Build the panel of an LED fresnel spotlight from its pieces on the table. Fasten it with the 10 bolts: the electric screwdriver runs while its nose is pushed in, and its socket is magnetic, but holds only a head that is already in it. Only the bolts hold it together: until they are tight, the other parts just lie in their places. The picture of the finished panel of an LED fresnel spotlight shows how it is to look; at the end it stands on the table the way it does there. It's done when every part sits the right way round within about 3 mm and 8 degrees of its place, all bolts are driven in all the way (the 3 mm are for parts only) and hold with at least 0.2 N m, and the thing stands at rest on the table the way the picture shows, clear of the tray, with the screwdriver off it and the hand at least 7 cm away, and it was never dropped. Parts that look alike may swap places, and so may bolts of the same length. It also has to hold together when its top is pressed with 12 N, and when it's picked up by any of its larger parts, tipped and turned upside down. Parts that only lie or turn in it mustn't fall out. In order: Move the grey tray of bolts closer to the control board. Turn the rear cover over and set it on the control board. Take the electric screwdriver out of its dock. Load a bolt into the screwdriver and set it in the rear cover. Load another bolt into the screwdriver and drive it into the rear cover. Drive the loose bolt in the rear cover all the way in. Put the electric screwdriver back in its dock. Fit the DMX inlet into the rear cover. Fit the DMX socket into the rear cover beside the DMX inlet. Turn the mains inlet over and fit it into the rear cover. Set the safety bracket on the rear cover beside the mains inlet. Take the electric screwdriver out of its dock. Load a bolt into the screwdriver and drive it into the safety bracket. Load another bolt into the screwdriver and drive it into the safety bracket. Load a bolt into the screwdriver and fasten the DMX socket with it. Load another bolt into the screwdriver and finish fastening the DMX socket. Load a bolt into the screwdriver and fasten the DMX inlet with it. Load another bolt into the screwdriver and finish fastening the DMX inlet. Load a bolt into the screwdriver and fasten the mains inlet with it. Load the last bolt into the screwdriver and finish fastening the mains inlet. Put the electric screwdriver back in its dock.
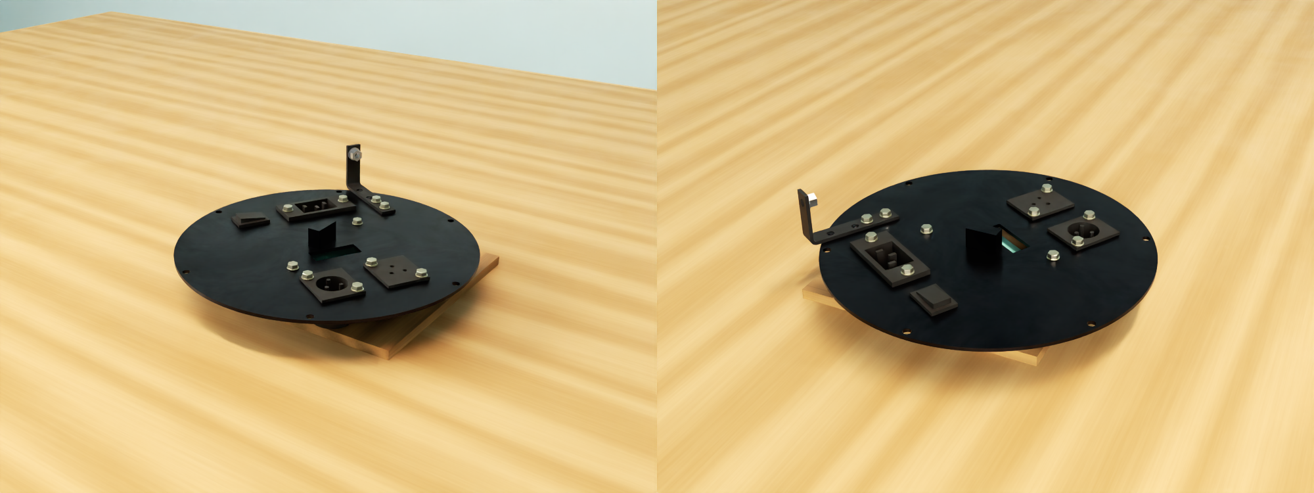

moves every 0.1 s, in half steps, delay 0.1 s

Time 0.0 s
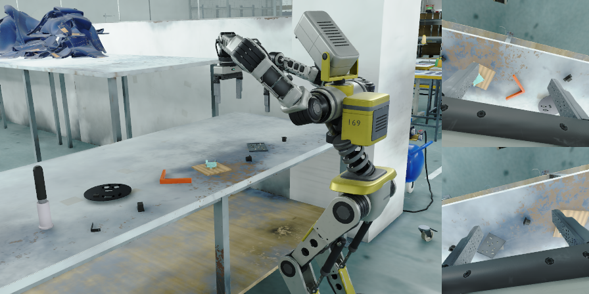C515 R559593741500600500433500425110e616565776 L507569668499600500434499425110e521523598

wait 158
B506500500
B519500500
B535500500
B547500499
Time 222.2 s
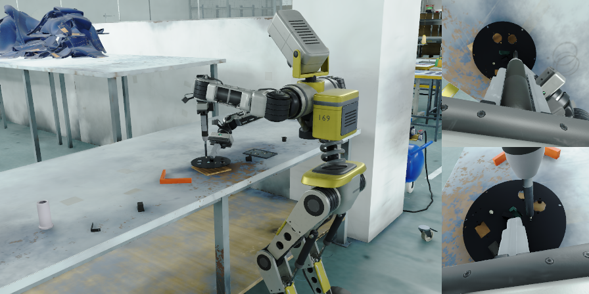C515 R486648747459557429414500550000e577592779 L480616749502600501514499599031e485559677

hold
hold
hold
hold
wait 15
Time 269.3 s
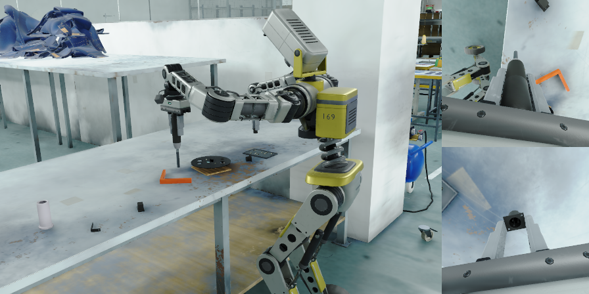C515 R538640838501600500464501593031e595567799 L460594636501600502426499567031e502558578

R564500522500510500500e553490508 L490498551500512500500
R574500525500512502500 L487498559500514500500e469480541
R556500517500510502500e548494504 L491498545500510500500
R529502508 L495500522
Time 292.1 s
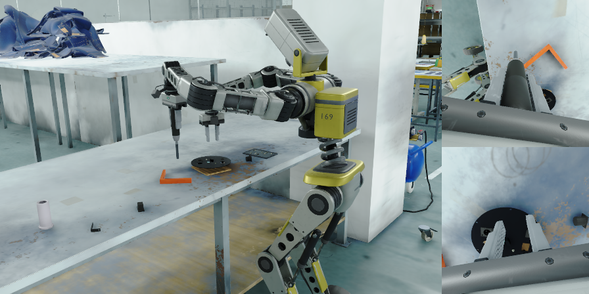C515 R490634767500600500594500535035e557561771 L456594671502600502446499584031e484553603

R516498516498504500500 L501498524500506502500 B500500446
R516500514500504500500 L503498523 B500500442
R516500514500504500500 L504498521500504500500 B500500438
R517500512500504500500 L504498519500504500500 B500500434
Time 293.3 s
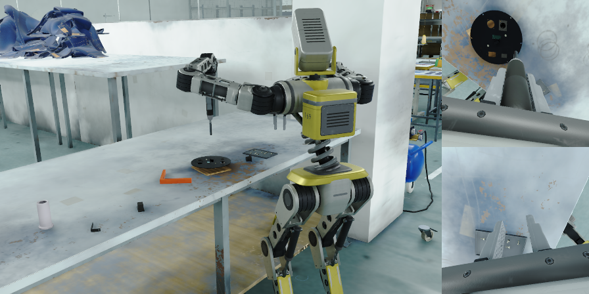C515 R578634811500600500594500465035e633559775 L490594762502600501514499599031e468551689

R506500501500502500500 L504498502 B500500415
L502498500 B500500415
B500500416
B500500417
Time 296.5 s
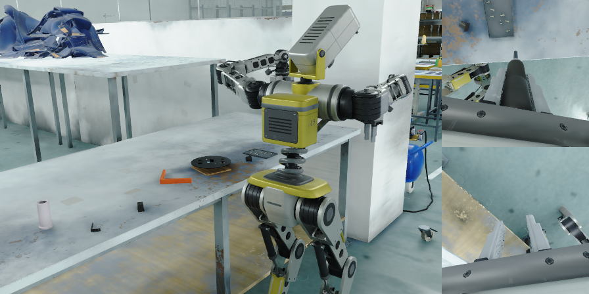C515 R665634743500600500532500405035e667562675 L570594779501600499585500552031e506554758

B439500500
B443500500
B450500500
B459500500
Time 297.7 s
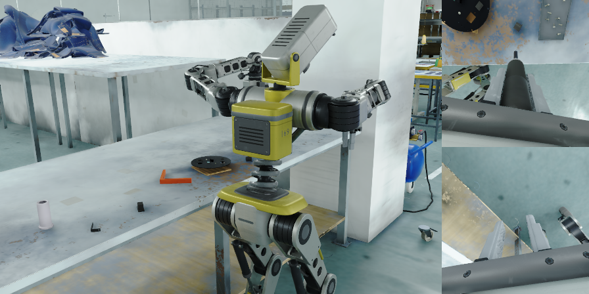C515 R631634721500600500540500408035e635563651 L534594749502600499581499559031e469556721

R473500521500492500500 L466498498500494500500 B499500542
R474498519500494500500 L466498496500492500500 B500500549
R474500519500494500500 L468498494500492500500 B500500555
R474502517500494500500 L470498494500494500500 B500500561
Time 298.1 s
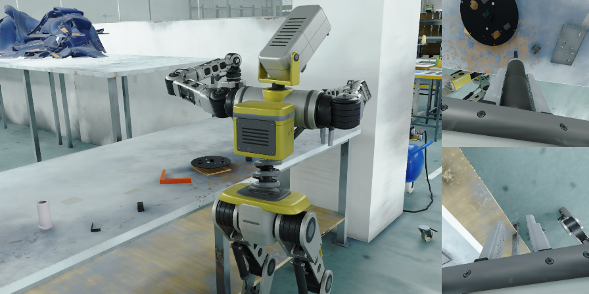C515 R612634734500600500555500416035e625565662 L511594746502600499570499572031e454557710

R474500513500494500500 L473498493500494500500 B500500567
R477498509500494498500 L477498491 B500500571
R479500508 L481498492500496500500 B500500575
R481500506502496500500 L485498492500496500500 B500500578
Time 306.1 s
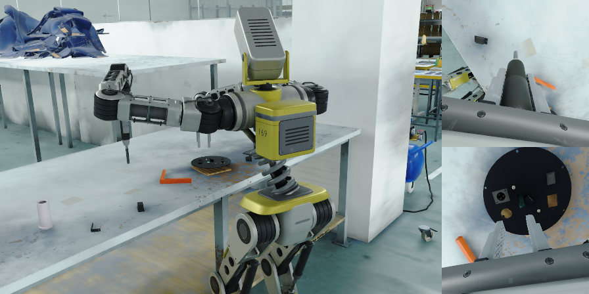C515 R479634739500600500600500500035e545563715 L409594656502600501471499596031e414555587

L431498433500466502500
L428498431500462502500
L428502429500462500500
L428502429498462500500
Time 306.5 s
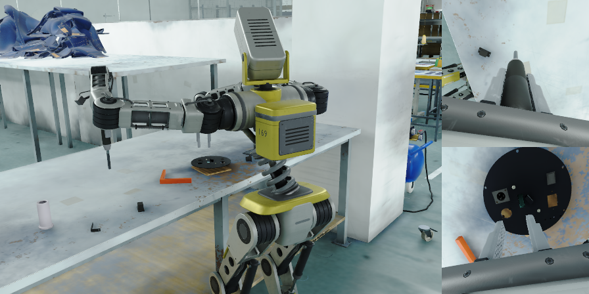C515 R479634738500600500600500500035e545563715 L394594641501600502446499584031e416560577

L426502431498462502500
L426502431500462502500
L426504429500462502500
L426502429500464500500
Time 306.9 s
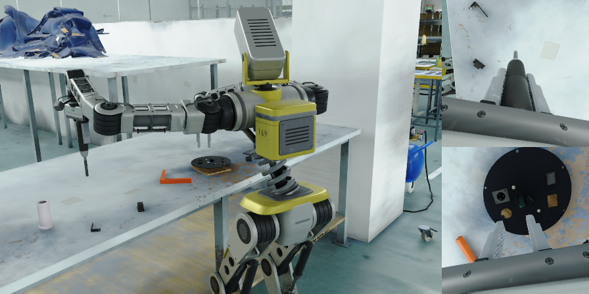C515 R479634739500600500600500500035e545563715 L377595626501600502424499566031e417563570

L428500431500464500500
L428498431500462502500
L430498431500462502500
L435498436500466502500
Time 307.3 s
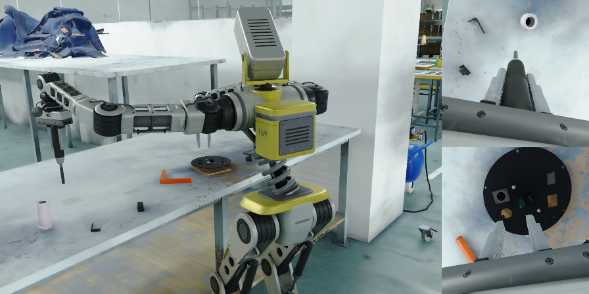C515 R479634738500600500600500500035e545563715 L360595608501600502408500538031e417563571

L442496445498470502500e493480525
L457496459498478502500
L471498472500486502500
L484498486500492502500
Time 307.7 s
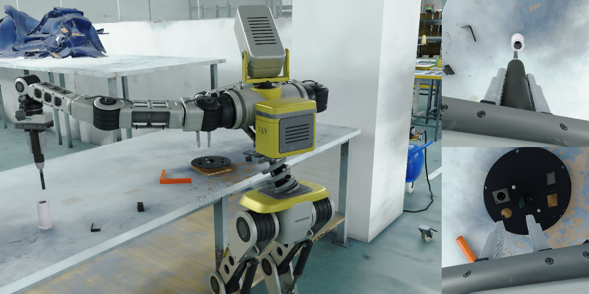C515 R479634738500600500600500500035e545562715 L350596598500600502402499521031e416560575

hold
hold
hold
hold
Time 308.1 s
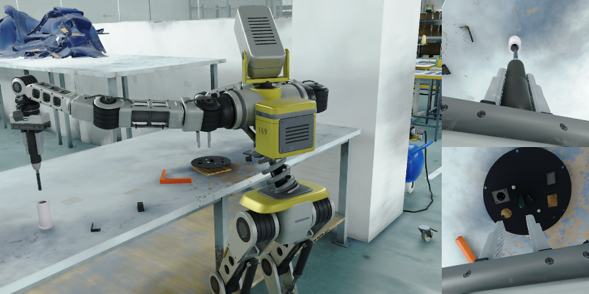C515 R479634738500600500600500500035e545562715 L349595597499600502402499520031e416559576

hold
L500498500
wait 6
L502506500
L502516498
L502530498
L502542498
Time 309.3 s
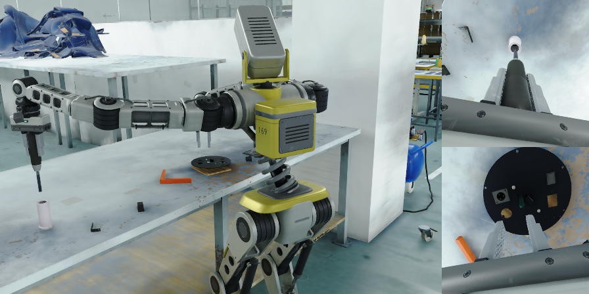C515 R479634738500600500600500500035e545562715 L349597597499600502402499520031e416560575

L502554496
L502562496
L502566498
L502562500
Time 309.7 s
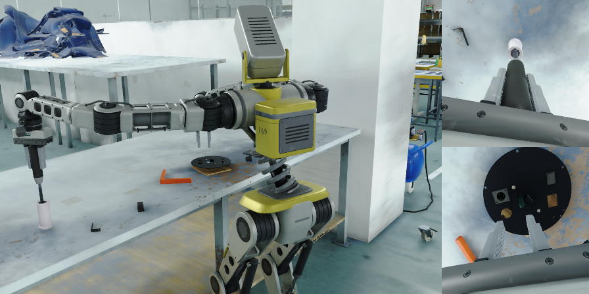C515 R479634738500600500600500500035e545562715 L350609597499600502402499520031e417564571

L500554498
L500546498
L500534500
L500524502
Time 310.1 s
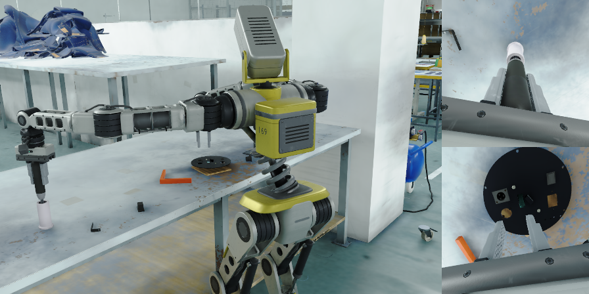C515 R479634738500600500600500500035e545562715 L350623596499600502402499520031e417566570

L502516502
L502510500
L500504500
L500502498
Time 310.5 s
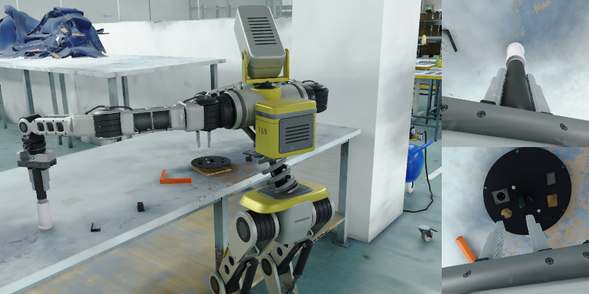C515 R479634739500600500600500500035e545562715 L350626597499600502402499520031e417567570

hold
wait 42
L500502498498500498519
hold
hold
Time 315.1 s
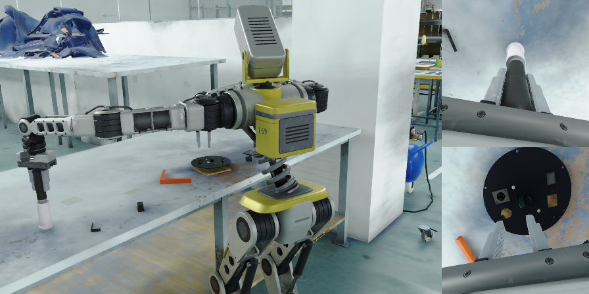C515 R479634738500600500600500500035e545562715 L350626597499600503402499520031e417567571

hold
R500500500500500500523
R506500503500504500500 L500498500
R515502506500512500500 L500492502
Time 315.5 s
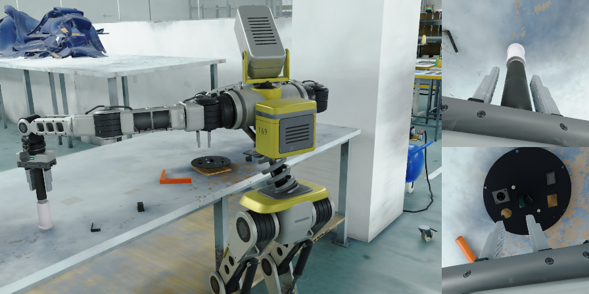C515 R479634738500600500600500500045e545562715 L350626597500600502402500520050e417567571

R533504512500526500500 L500478502
R552506520500538500500 L500464500
R567506528500550500500 L500452500
R583506534500562500500 L502444500
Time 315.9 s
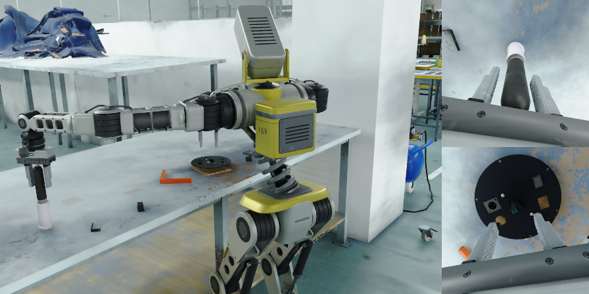C515 R488635742500600500597500477058e555560720 L350621597500600502402500520050e417566571

R588508537500566500500 L502440502
R590508539498568500500 L500440504500502502500
R588508539498570500500 L507444513500512502500
R588512537500568500500 L519446522500526500500
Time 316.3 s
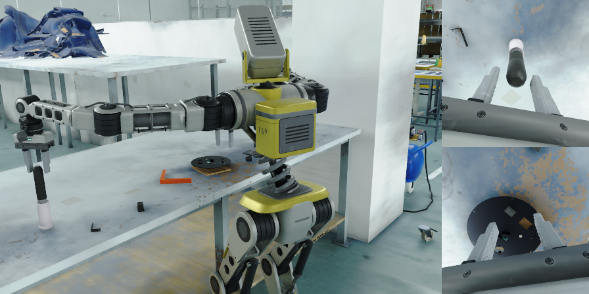C515 R504636749500600500578500438058e567557724 L350609597499600502402499521050e417564571

R583514534500564500500 L534452538500542500500
R577516533500560500500 L548462556500556500500
R563518530500548500500 L556472569498568500500
R548520522500534500500 L560478576498574502500
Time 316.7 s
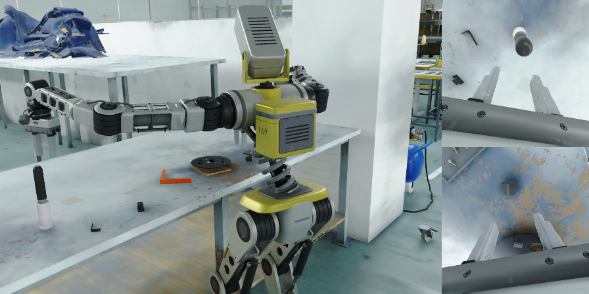C515 R522639757500600500539501408058e582557725 L357599605499600502413498549050e417563570

R529518511500522500500 L563482578500578500500
R515514506 L563488576500578500500
R504508502500502498500 L563494576500578500500e496490516
L561498576500580500500
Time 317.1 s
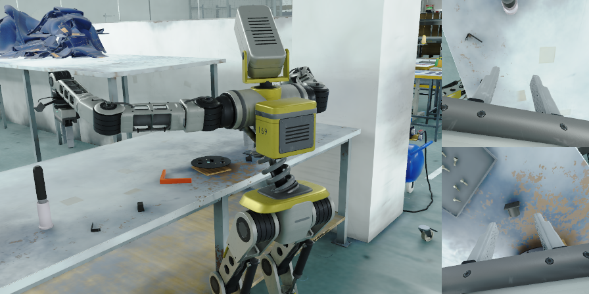C515 R530643760500600500522501402058e586558726 L372595624499600501461499592050e417562572

R500502500500500500500 L561502576500578500500
L562512574500578498500
L560518568500572498500
L553518559500562500500
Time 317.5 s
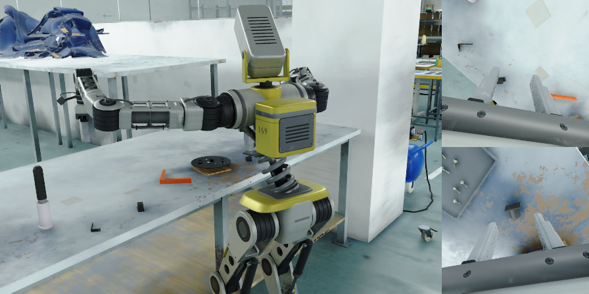C515 R530643760500600500522500402058e586558726 L384595639499600501512499599050e415561577

L541514545500546500500
L526510531500532500500e498492518
Re496494500 L514506518500518500500
hold
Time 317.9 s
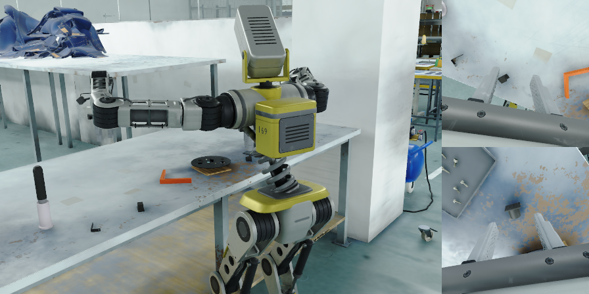C515 R530644760500600501522500402058e586559726 L393599649499600500548500588050e414560582

R498498500 L500502500
hold
hold
hold
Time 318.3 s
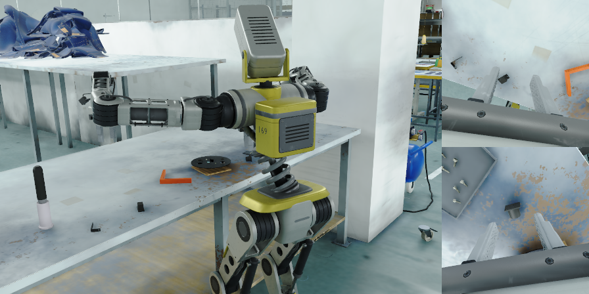C515 R530643760500600500522500402058e585558726 L394599650499600500550500587050e414559582

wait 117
R500500500500500500483
R500504500
R498510500500498500500
R496522502500496500500
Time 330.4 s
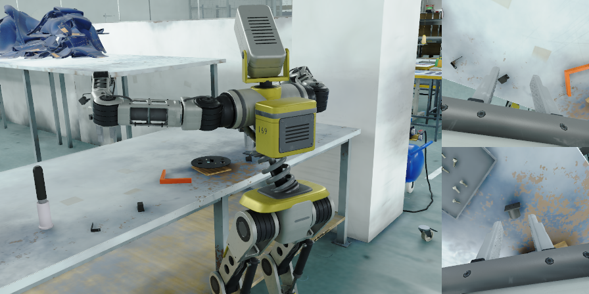C515 R530644760500600500522500402041e585558726 L394599650499600500550500587050e414559582

R494536501500494500500
R496542502
R496540502500498500500
R498536500500498500500
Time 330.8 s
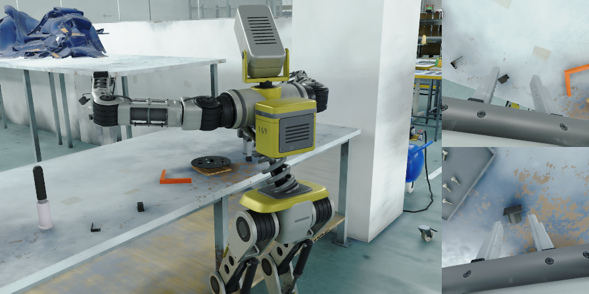C515 R529653760500600500525500403041e582563726 L394599650499600500550500587050e414559582

R500530500
R500520502
R500510500
R498504500
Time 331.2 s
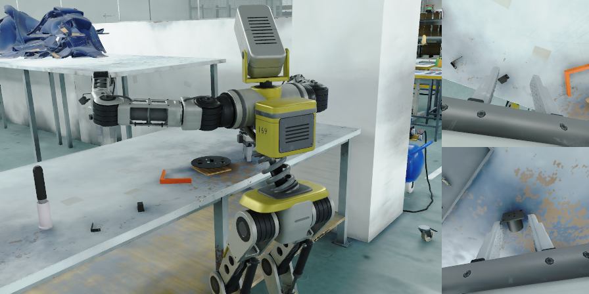C515 R528657760500600500526500403041e581566726 L394599650499600500550500587050e414559582

hold
hold
R500500500500500500460
hold
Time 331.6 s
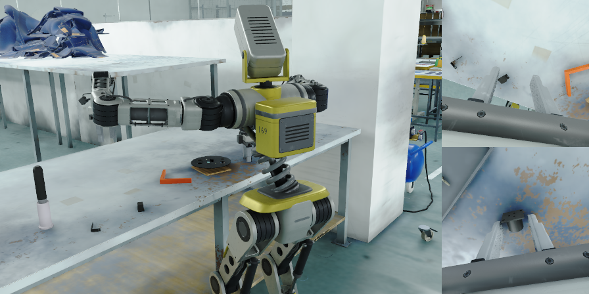C515 R528658760500600500526500403027e580566726 L394599650499600500550500587050e414559582

hold
hold
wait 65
R500496500 L506500503500506498494
R500488498 L517500510502514498500
